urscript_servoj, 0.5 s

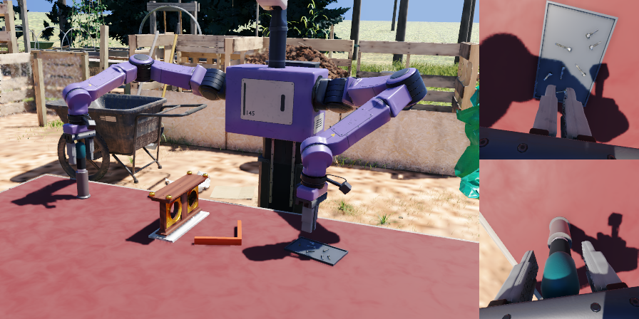R joints 133 72 32 84 77 91 -105, 489 -527 142, 0 0 -100, 99 -15 0, 60. L joints 117 55 40 106 -60 -69 -38, 475 290 64, -1 -4 -100, 99 -14 -1, 12. Torso joints 718. Base. Camera 1642 650 593, -86 -43 -27, -45 89 2
servoj([2.3193, 1.2595, 0.5659, 1.4588, 1.3499, 1.5826, -1.8336]) # right
rq_move(93) # right
servoj([2.0453, 0.9591, 0.6938, 1.8564, -1.0543, -1.2119, -0.6616]) # left
rq_move(223) # left
set_torso([0.718])
set_base([0.000, 0.000, 0.0000])

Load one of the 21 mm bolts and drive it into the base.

servoj([2.3173, 1.2580, 0.5670, 1.4566, 1.3516, 1.5800, -1.8338]) # right
rq_move(188) # right
set_base([0.000, 0.000, 0.0001])
